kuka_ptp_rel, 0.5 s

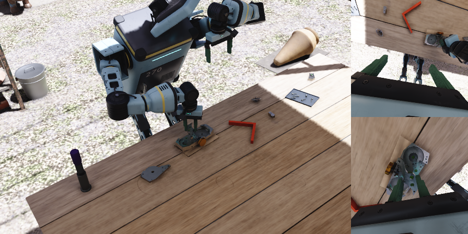R joints 118 28 -93 107 -92 87 123, 464 -86 81, -3 0 -100, -70 -71 2, 33. L joints 144 33 -74 106 118 -110 81, 412 132 360, 0 0 -100, 0 -100 0, 110. Torso joints 354. Base. Camera 1667 -882 1288, -67 40 -62, 57 82 -8

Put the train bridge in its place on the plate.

R: PTP_REL {A1 -2.07, A2 -0.92, A3 -1.07, A4 -0.91, A5 -1.86, A6 -1.47, A7 0.75}
R: GRIP(0.0)
L: PTP_REL {A1 -0.01, A2 0.08, A3 0.03, A4 0.07, A5 0.01, A6 0.00, A7 -0.01}
